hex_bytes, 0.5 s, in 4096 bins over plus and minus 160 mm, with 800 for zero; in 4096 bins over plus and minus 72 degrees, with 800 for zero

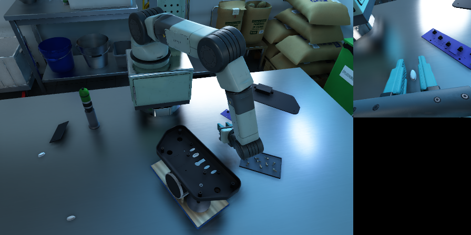R 205 713 691, -17 48 86, 98 0 19, 25. Camera 1517, 1 69 72, 100 -2 0

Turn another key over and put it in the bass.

7657E4857800800800BBE
